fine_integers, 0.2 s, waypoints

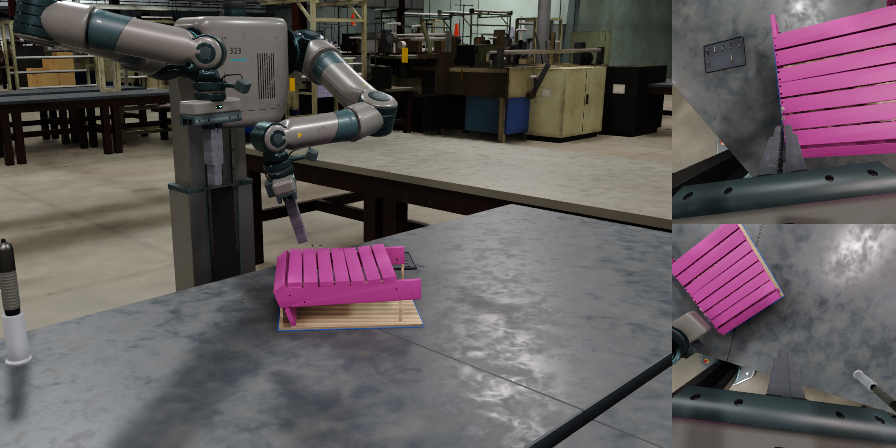R 508 -381 312, 0 0 -100, 18 -98 0, 0. L 471 -121 132, 6 29 -96, 78 -61 -13, 6. Base. Camera 1766 -1171 582, -72 65 -24, 67 74 -1
50833,-38093,31226,-31239,-2845,-22,0,47094,-12057,13182,-26081,-12466,-2660,590,0,0,0

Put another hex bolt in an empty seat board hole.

50833,-38037,31239,-31219,-2752,-26,42,47018,-11997,12775,-26120,-12471,-2663,7,9,-44,-2
